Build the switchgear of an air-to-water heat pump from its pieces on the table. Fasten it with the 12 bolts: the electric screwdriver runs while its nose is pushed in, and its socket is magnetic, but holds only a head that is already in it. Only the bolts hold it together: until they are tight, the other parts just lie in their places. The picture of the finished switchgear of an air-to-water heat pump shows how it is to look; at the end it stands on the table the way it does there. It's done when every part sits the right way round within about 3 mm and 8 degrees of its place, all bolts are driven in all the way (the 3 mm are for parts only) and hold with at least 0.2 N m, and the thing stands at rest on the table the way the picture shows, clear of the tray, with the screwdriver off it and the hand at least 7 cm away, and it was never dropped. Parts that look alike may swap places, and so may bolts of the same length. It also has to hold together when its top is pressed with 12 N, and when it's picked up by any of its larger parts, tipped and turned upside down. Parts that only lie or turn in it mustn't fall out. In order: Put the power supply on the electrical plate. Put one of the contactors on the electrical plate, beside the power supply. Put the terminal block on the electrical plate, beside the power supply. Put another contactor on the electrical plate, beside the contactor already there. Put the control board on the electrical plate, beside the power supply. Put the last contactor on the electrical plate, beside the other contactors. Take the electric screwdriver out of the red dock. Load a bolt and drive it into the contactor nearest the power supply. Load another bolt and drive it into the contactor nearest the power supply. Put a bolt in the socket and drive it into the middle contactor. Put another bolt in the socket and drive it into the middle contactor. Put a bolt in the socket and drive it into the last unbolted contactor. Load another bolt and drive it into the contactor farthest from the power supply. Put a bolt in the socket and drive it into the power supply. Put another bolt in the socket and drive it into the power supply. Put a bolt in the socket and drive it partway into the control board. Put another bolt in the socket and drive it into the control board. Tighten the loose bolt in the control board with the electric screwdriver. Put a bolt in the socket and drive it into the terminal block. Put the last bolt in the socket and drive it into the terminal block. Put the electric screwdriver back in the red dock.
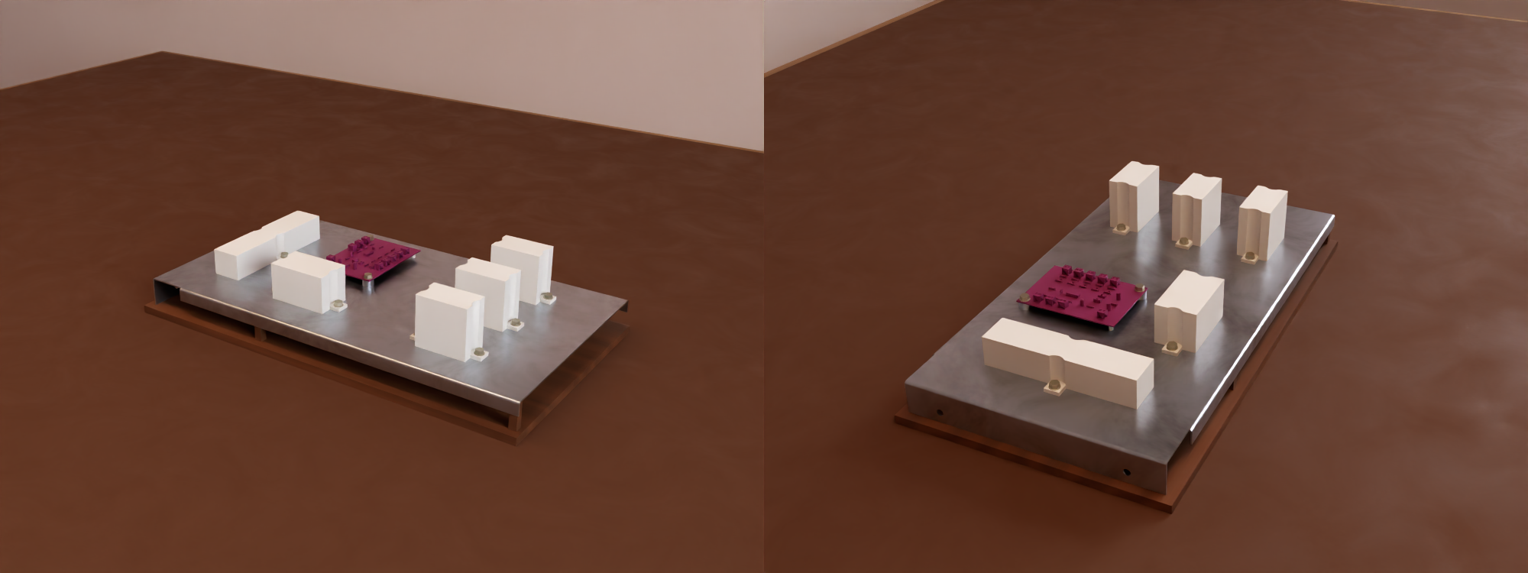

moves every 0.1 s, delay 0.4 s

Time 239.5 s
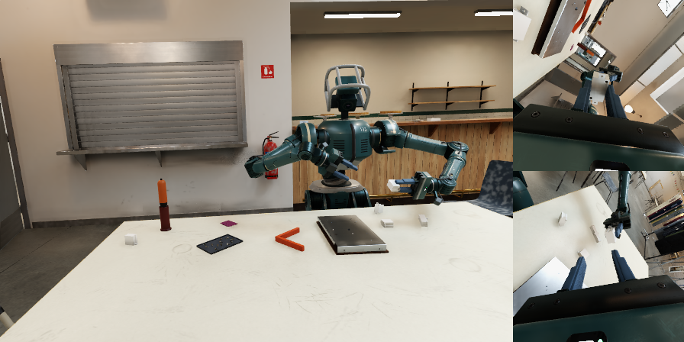C511 R600564547589545504542420456048e497560595 L638577544401488497512409459026e738552601

L491498500501500501500
R502501500
L500500500
hold
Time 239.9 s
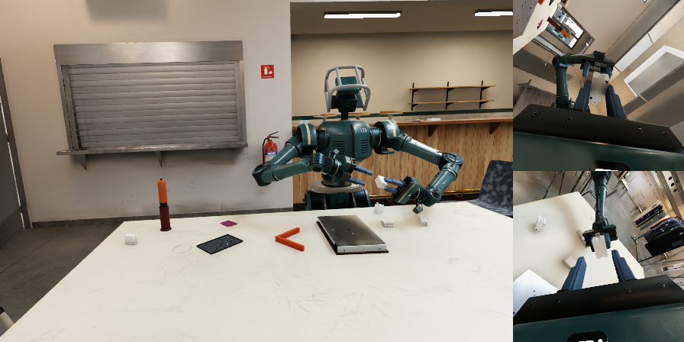C511 R611568541594534503531418452048e506569588 L625573541407464496533419451026e727564593

hold
hold
hold
hold
hold
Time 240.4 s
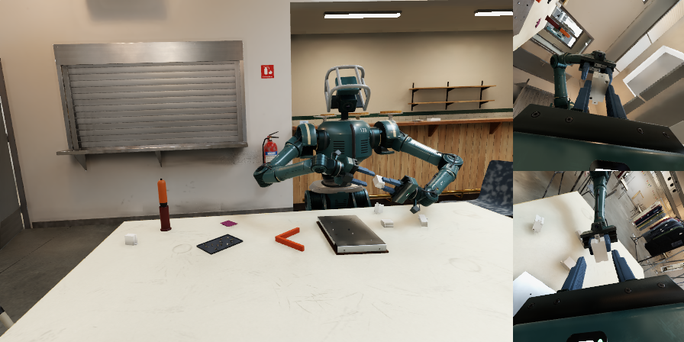C511 R613568541594534503531418452048e507570587 L623573541407464496533419451026e726565592

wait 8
R501500500
R507501499501500500500
R514503499502499500500
R517505500
R517505501
R514504501
R510503501
hold
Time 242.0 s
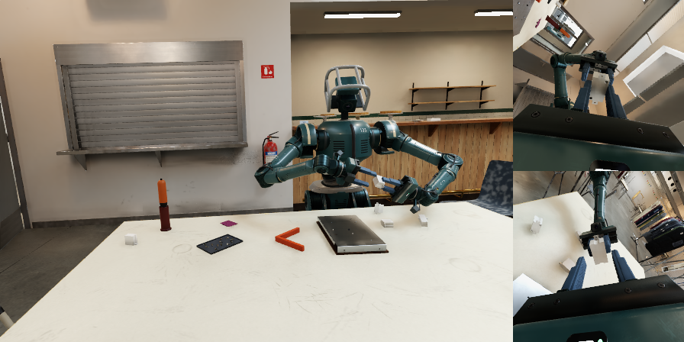C511 R616569541594534504532419451048e509571586 L623573541407464496533419451026e726565592

hold
R500500500500500500472
hold
hold
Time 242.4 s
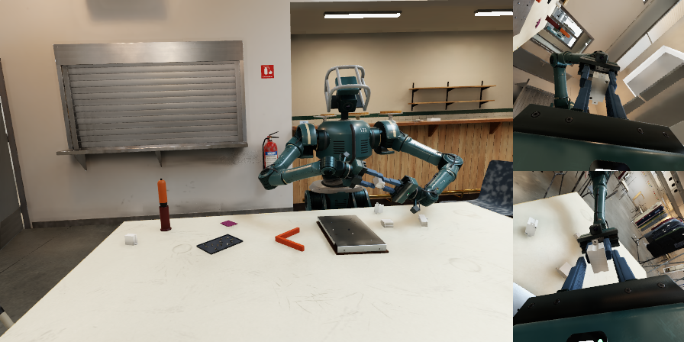C511 R621571542594534505532419451048e513572583 L623573541407464496533419451026e726565592

hold
hold
hold
hold
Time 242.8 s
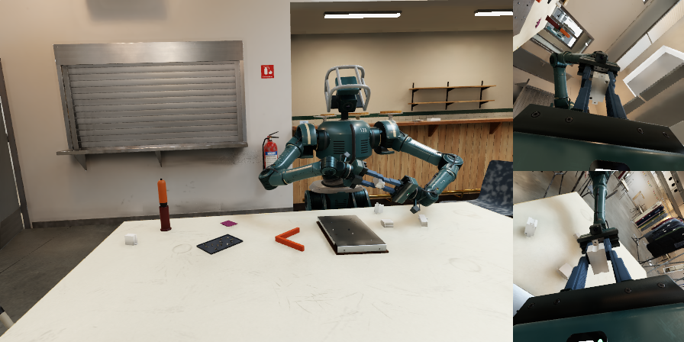C511 R622571542594534505532419450036e513572583 L623573541407464496533419451026e726565592

R500500500500500500490
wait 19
L500500500500500500515
hold
hold
hold
hold
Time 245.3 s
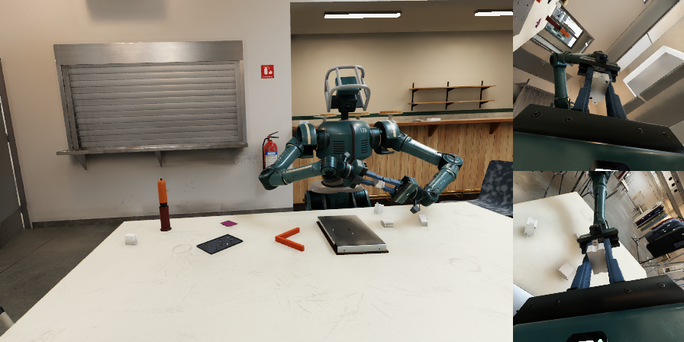C511 R622571542594534505532419451027e513572583 L623573541407464496533419451026e726565592

hold
R496499499 L505502500
R489497498499500501500 L514505501
R484500495497499506500 L523509498502500497500
R483507490494498514500 L529513493505501490500
R483515484492496522500 L524514486509502481516
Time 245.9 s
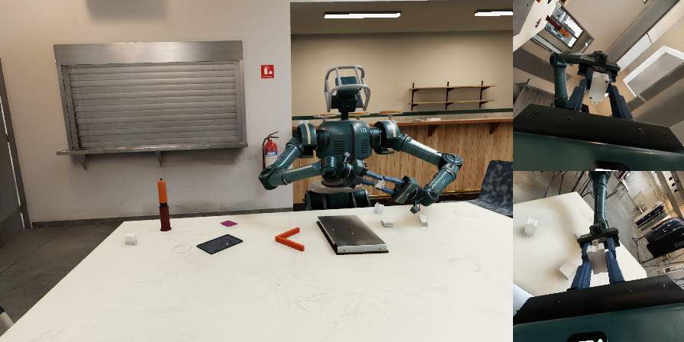C511 R622571542594534505532419450027e513572583 L623573541407464496533419451041e726565592

R481521477490494528500 L511513481513503474500
R480523474488492532500 L500510477516502470500
R479523474488491534500 L496509476516499469500e492448477
R478522474490490535500e524471473 L496509479516497469500
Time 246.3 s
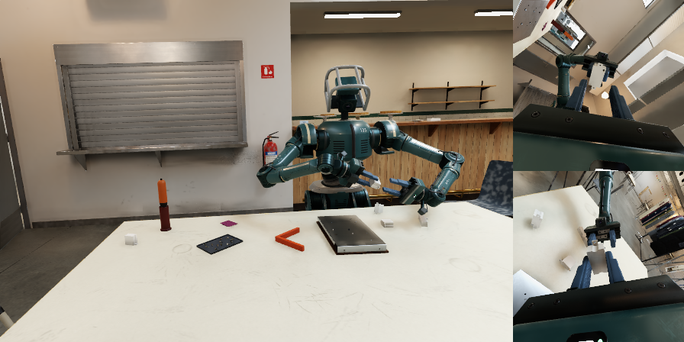C511 R616572539590543504540420455027e511568583 L632576540405470495528419448041e730562595

R477521474492489534500 L497510485515496469500
R478518475493488533500 L498510491515495469500
R479518477494489531500 L498514498515493468500e468440485
R483513480496491525500 L499516505514491467500e462443488
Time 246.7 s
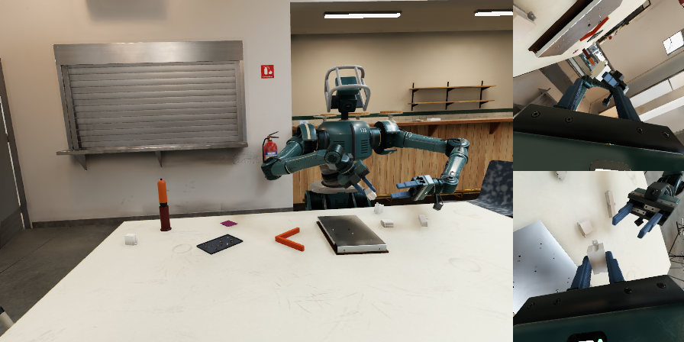C511 R608582529562578503576440473027e517558572 L634580531401512496495428431057e731544588

R488509486498493518500 L499517510513489465500e455446490
R493505492499496511500 L500518516512487464500e446449492
R497502497499498504500 L501520521510485465500e438456495
L501520524508485465500e433464498
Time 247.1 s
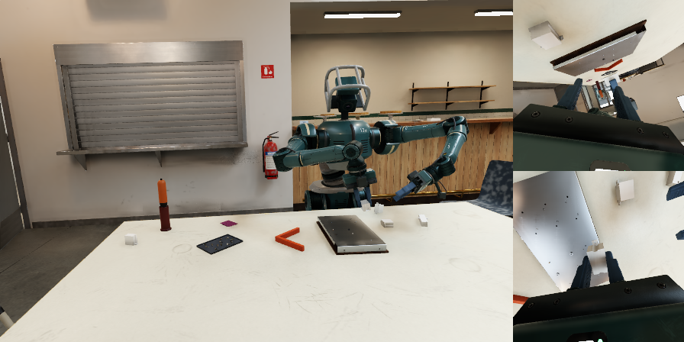C511 R598590518519598500598481492027e529548563 L634584528416554497473453416057e720519580

L501518525507485467500e433474499
L501514522504487472500e443485500
L501510516502490480500e461494500
L501506510501494488500
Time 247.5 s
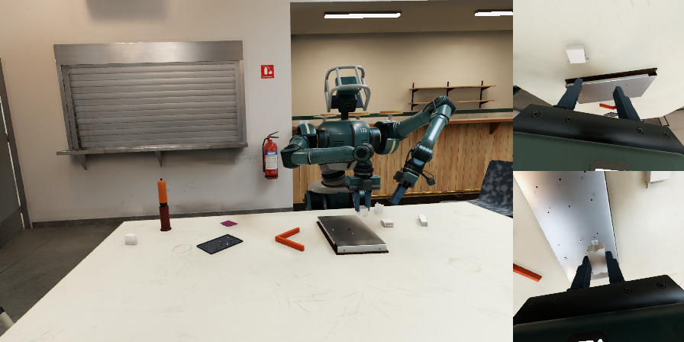C511 R595592514501600498600499499027e536545560 L633591534454589498473483405057e699498576

hold
L500501501500499499500
hold
hold
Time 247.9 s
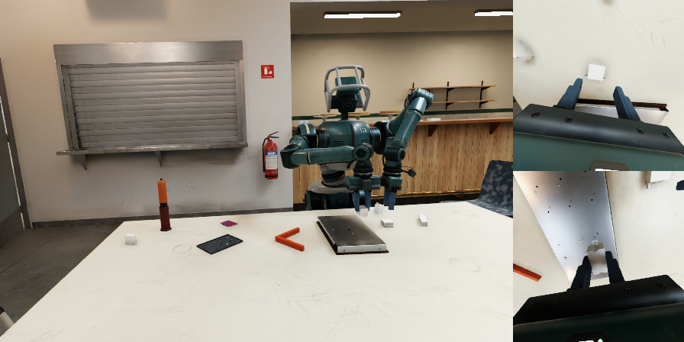C511 R594592514501600498600499500027e535545560 L633597543493600499487498401057e676491576

hold
hold
hold
hold
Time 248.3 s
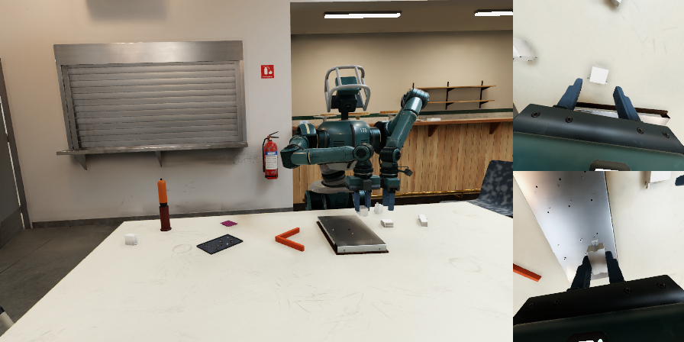C511 R595592514502600498600498500027e535545560 L633598544498600499490499401057e672490576

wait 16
R500505500
R501514499500500501500
R502522499
R502526499
R501527500
R500525499500501500500
R500518499
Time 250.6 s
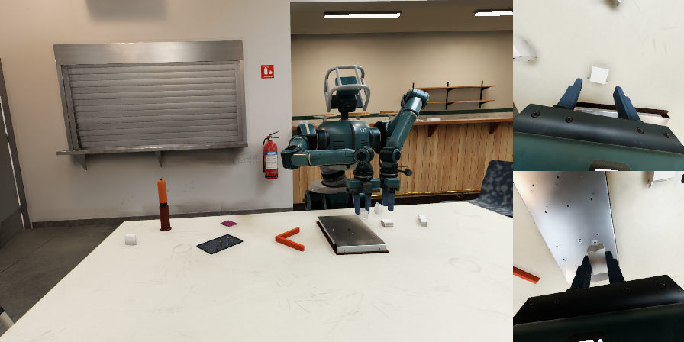C511 R595596514501600498600499500027e536546560 L633598544497600499490499401057e673490576

R500508500500500500500
hold
R500500500
hold
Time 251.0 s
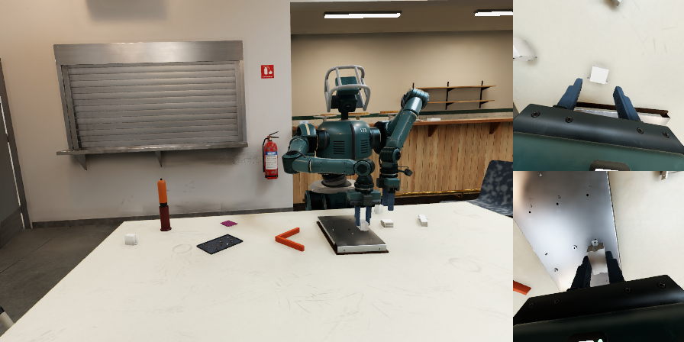C511 R595607514500600499600500499027e537551561 L633598544497600499490499401057e673490576

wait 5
R500501500501500499500
R500503500
R500504500
hold
R501502501
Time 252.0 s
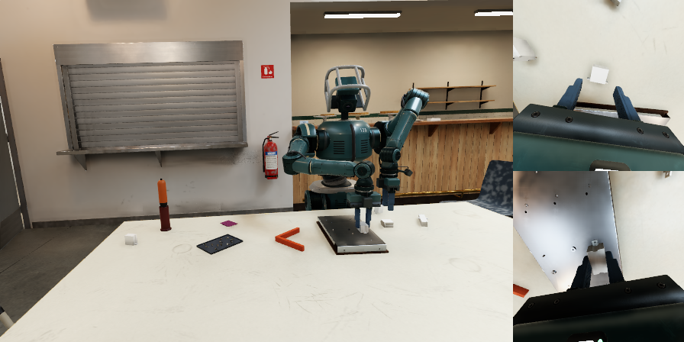C511 R595608514500600498600499499027e537552561 L633598544497600499490499401057e673490576

R500501501
hold
R498500499
R498500498
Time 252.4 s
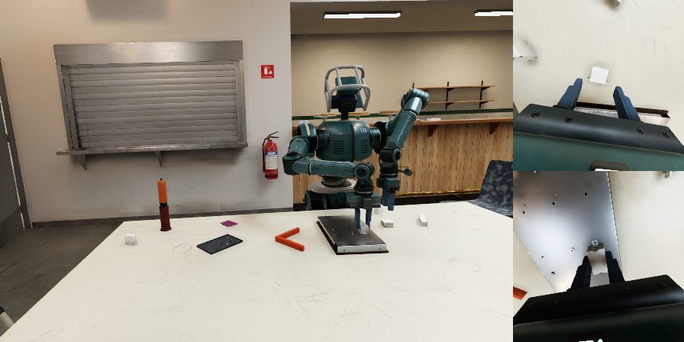C511 R595609514502600499600498499027e537552561 L633598544497600499490499401057e673490576

R499500497
R501500497
R501501498
R501501499
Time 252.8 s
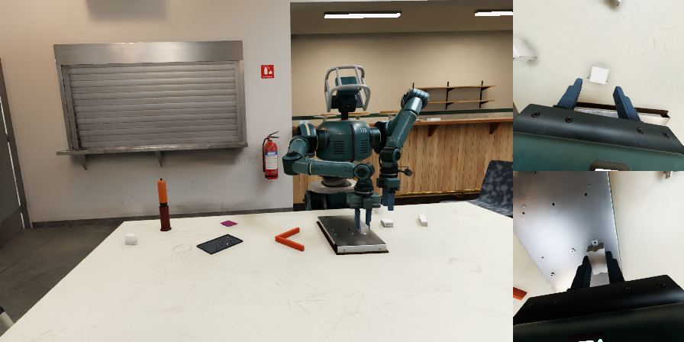C511 R595609514501600499600499499027e537552561 L633598544497600499490499401057e673490576

R500502500
hold
hold
hold
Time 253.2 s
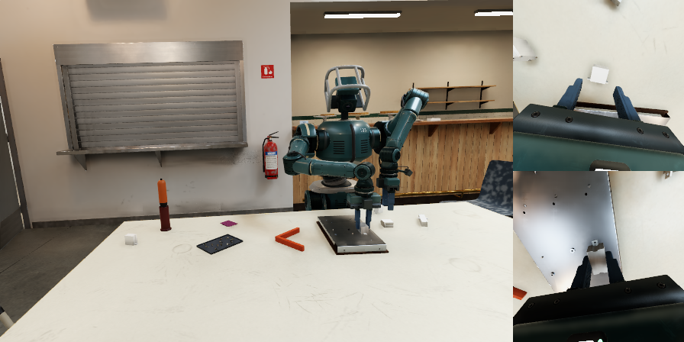C511 R595609514501600500600499499027e538552561 L633597544497600499490499401057e673490576

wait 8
R499502499500501499500
R499502498
R498502498
R497502498
R498502497
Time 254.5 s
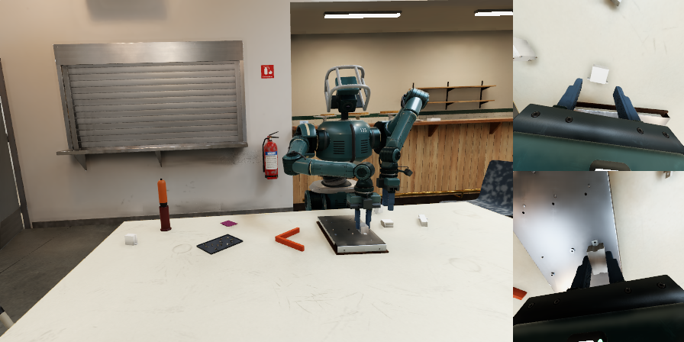C511 R595609514501600499600499499027e537552561 L633598544497600499490499401057e673490576

R499502497
R500502498
R500502499
R499502500
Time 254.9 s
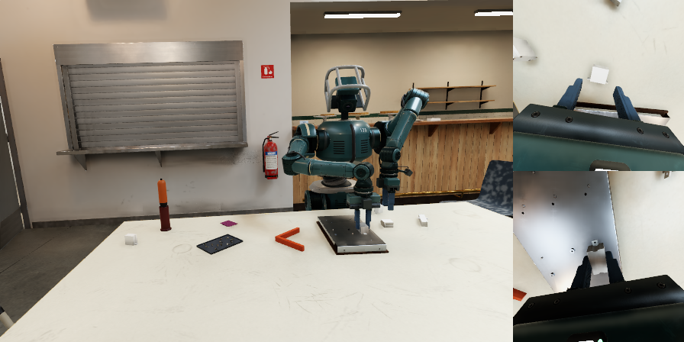C511 R595609514503600499600497499027e537553561 L633598544497600499490499401057e673490576

hold
hold
R499503498
hold
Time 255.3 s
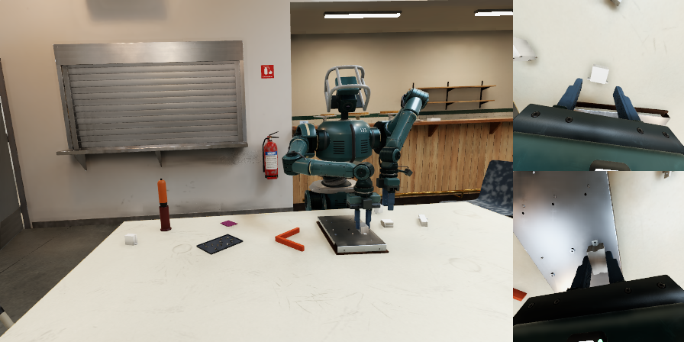C511 R595609514502600499600498499027e537552561 L633598544497600499490499401057e673490576

hold
hold
hold
hold
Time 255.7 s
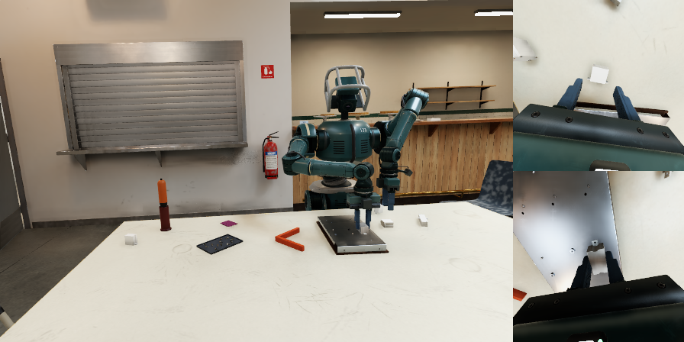C511 R595609514502600499600498499027e537553561 L633597544497600499490499401057e673490576

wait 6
R499502498
hold
R500501498
hold
R500501499
R499501500
R498501500
R497501499
R497501497
R498502496
R499503497
